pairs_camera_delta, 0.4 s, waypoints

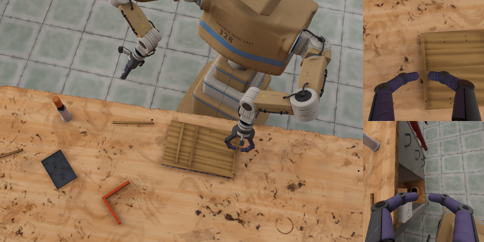R -263 -218 1891, -52 44 73, 23 -75 62, 19, tips 0 -19 130, 0 17 130. L 239 125 1763, -11 71 70, -98 -21 5, 17, tips 0 17 130, 0 -17 131. Base. Camera 1742, 2 -37 -93

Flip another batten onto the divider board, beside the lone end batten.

R: position x=-22 y=-25 z=+12 rotation rx=-3.5 ry=-0.1 rz=+10.2 grip=-1 thumb thumb_x=+0 thumb_y=+1 thumb_z=+0 index index_x=+0 index_y=-1 index_z=+0 | L: position x=+0 y=-2 z=-6 rotation rx=+0.0 ry=+0.2 rz=+0.4 grip=-1 thumb thumb_x=+0 thumb_y=+0 thumb_z=+0 index index_x=+0 index_y=+0 index_z=+0 | base forward=+0 left=+0 turn_left=+0.0
